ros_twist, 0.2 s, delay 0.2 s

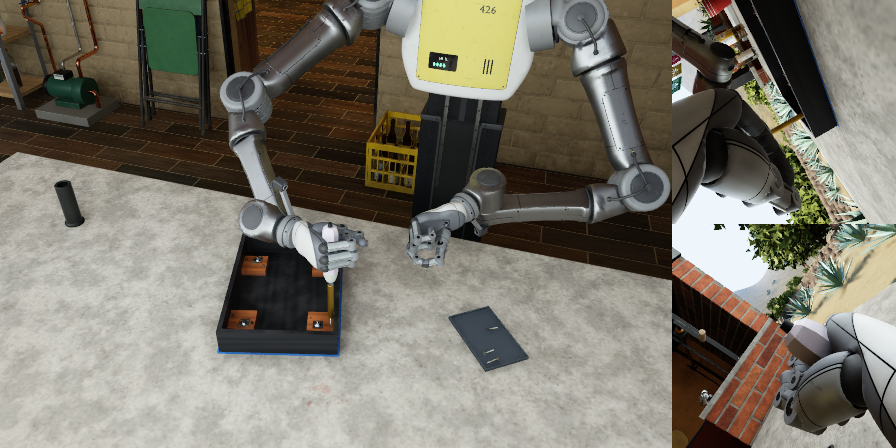R 667 -69 233, -34 94 5, 94 34 4, 0, tips 23 66 114, 22 45 69, 6 44 69, -11 40 64. L 575 24 126, 97 10 -23, -8 99 9, 0, tips 19 -47 121, 20 -54 122, 7 -49 67, -11 -46 60. Base. Camera 1455 127 863, -77 -25 -59, -32 95 0

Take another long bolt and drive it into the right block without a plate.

right_twist: {linear: {x: -0.002, y: 0.004, z: -0.010}, angular: {x: 0.00, y: 0.00, z: 0.00}}
right_gripper: {position: 0.000}
right_thumb: {thumb_x: 0.000, thumb_y: 0.000, thumb_z: 0.000}
right_index: {index_x: 0.000, index_y: 0.000, index_z: 0.000}
right_middle: {middle_x: 0.000, middle_y: 0.000, middle_z: 0.000}
right_ring: {ring_x: 0.000, ring_y: 0.000, ring_z: 0.000}
left_twist: {linear: {x: 0.000, y: 0.000, z: 0.000}, angular: {x: 0.00, y: 0.00, z: 0.00}}
left_gripper: {position: 0.000}
left_thumb: {thumb_x: 0.000, thumb_y: 0.000, thumb_z: 0.000}
left_index: {index_x: 0.000, index_y: 0.000, index_z: 0.000}
left_middle: {middle_x: 0.000, middle_y: 0.000, middle_z: 0.000}
left_ring: {ring_x: 0.000, ring_y: 0.000, ring_z: 0.000}
cmd_vel: {linear: {x: 0.000, y: 0.000}, angular: {z: 0.00}}
